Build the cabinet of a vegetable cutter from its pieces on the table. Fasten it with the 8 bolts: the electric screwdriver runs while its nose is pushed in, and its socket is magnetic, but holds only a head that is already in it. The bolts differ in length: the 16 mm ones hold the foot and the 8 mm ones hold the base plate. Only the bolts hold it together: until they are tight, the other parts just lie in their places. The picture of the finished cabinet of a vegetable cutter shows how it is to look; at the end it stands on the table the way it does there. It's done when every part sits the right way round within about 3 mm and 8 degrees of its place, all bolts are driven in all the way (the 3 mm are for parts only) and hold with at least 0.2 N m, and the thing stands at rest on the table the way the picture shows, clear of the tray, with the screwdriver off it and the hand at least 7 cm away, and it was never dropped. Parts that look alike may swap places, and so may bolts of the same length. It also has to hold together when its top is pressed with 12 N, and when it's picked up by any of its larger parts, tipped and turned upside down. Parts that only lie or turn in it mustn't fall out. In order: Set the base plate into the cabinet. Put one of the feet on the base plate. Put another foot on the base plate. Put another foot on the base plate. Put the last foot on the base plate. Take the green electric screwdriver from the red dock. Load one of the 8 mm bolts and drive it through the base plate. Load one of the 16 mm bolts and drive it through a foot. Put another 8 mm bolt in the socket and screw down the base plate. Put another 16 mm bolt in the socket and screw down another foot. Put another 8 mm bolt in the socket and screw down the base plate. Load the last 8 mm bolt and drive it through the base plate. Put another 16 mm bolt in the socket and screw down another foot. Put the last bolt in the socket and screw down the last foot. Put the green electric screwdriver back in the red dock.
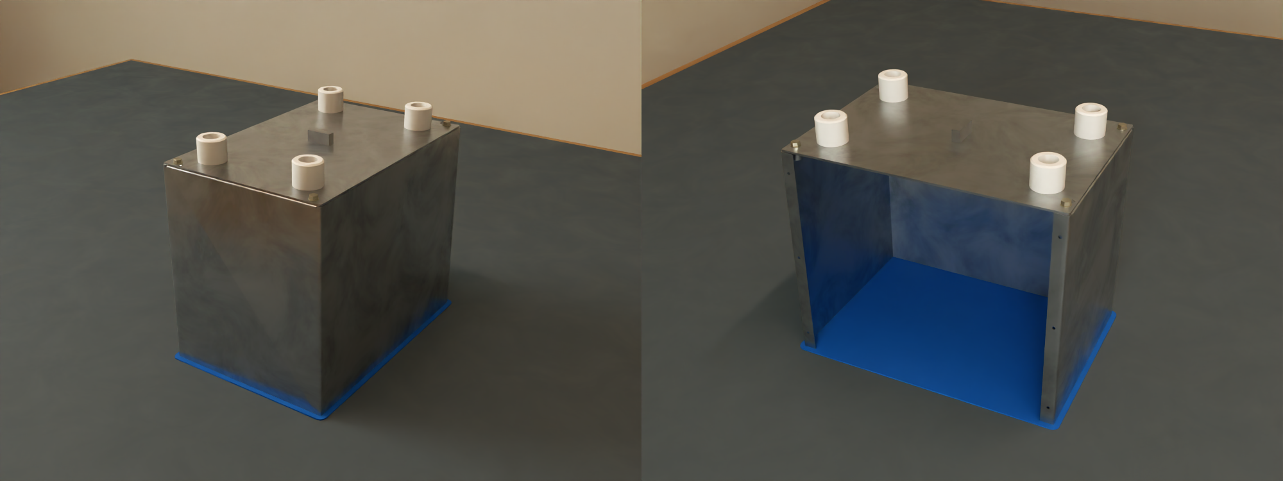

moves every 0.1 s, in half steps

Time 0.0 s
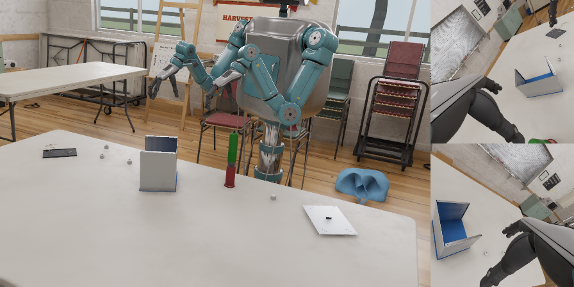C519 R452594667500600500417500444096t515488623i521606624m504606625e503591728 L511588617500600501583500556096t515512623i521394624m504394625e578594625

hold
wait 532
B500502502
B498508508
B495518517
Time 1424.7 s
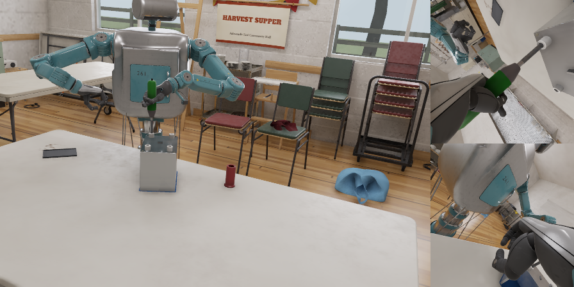C519 R379616676532594513582466545003t518534606i519560608m506543574e304577711 L442593625491520402598484488000t518438617i521432624m505462620e527589709

L502500500
L502500502
hold
L500500502
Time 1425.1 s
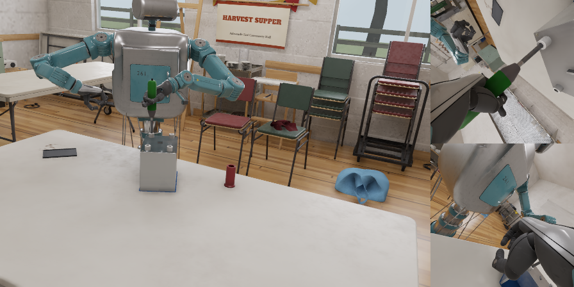C519 R379616676532594513582466545003t518534606i519560608m506543574e304577711 L443593625491520402598484488000t518438617i521432624m505462620e527589709

hold
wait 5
Le508482495
hold
hold
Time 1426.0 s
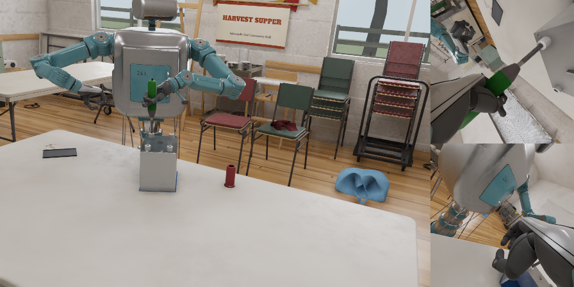C519 R379616676532594513582466545003t518534606i519560608m506543574e304577711 L443593625491520403598484488000t518438617i521432624m505462620e528587708

L500504500
L500506500
L500508500
Lt505484490
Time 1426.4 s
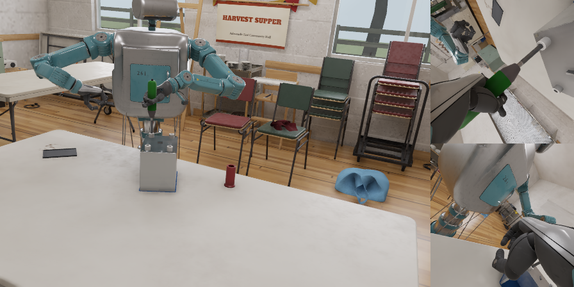C519 R379616676532594513582466545003t518534606i519560608m506543574e304577711 L443593625491521403598484488000t518438617i521432624m505462620e528587708

hold
L500506500
hold
L500508500
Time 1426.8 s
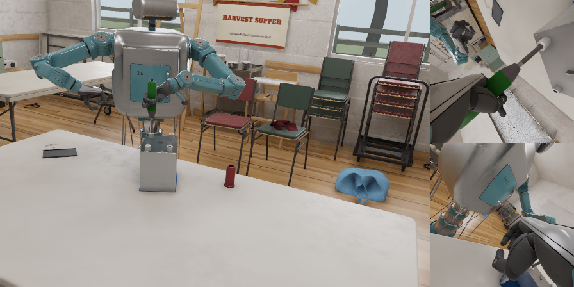C519 R379616676532594513582466545003t518534606i519560608m506543574e304577711 L443594625491521403598484488000t518438617i521432624m505462620e528587708

hold
hold
hold
L500506500
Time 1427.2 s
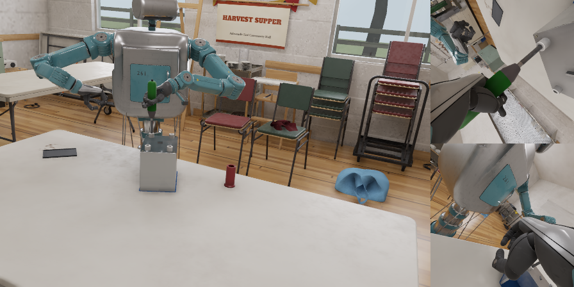C519 R379616676532594513582466545003t518534606i519560608m506543574e304577711 L443594625491521403598484488000t518438617i521432624m505462620e528587708

L500508500
hold
hold
hold
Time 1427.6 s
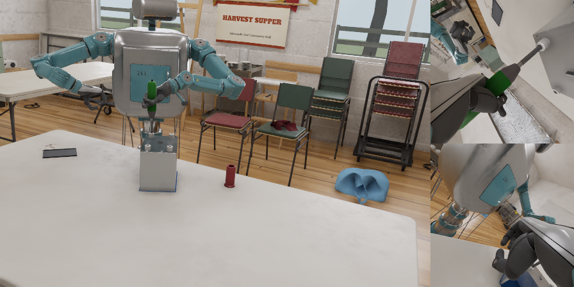C519 R379616676532594513582466545003t518534606i519560608m506543574e304577711 L443594625491521403598484488000t518438617i521432624m505462620e528588708

hold
hold
L500508500
hold
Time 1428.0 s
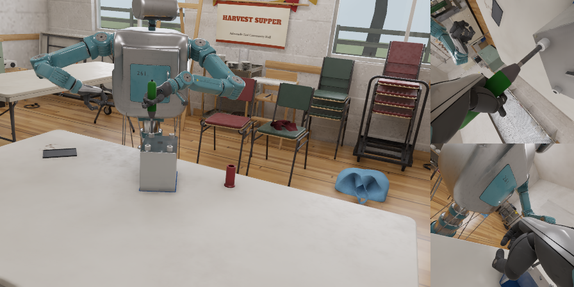C519 R379616676532594513582466545003t518534606i519560608m506543574e304577711 L443594625491521403598484488000t518438617i521432624m505462620e528588708

Lm500504498
hold
hold
hold
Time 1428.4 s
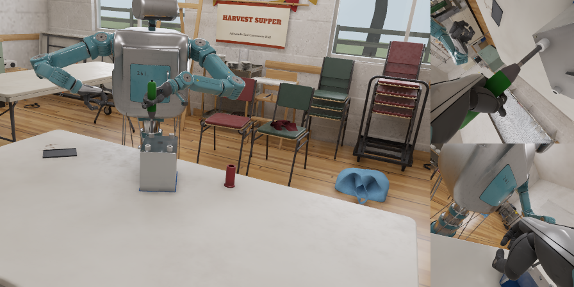C519 R379616676532594513582466545003t518534606i519560608m506543574e304577711 L443595625491521403598484488000t518438617i521432624m505462620e528588708

L500508500
hold
hold
hold
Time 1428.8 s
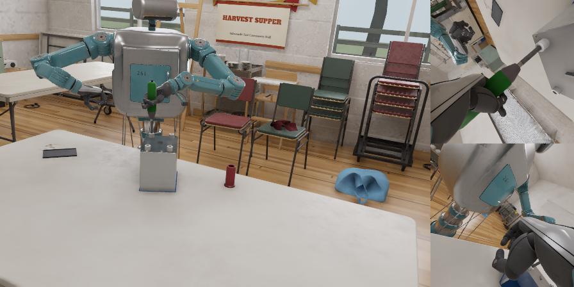C519 R379616676532594513582466545003t518534606i519560608m506543574e304577711 L442595625491521403598484488000t518438617i521432624m505462620e528588708

hold
hold
hold
L500508500
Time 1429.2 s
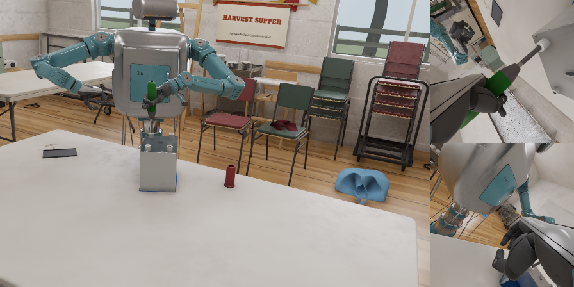C519 R379616676532594513582466545003t518534606i519560608m506543574e304577711 L442595625491521403598484488000t518438617i521432624m505462620e528588708

hold
Lt504484490
hold
hold
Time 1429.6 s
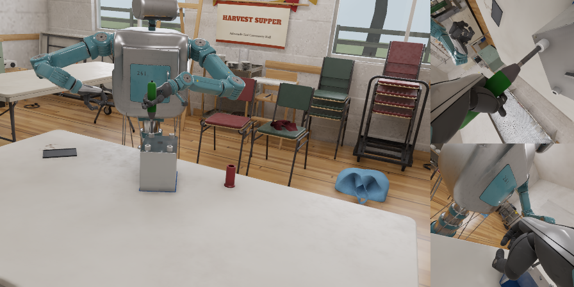C519 R379616676532594513582466545003t518534606i519560608m506543574e304577711 L442595625491521403598484488000t518438617i521432624m505462620e528588708

hold
Lm501505497
hold
L500508500
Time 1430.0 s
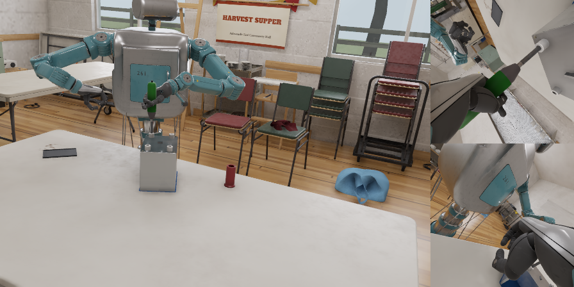C519 R379616676532594513582466545003t518534606i519560608m506543574e304577711 L442595625491521403598484488000t518438617i521432624m505462620e528588708

Lt505484490m500502499
hold
hold
Lm500505497
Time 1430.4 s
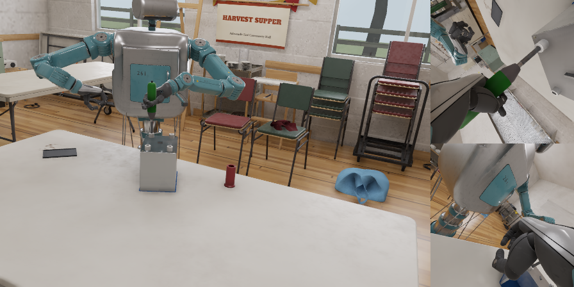C519 R379616676532594513582466545003t518534606i519560608m506543574e304577711 L442595625491521403598484488000t518438617i521432624m505461620e528588708

hold
hold
hold
L500506500
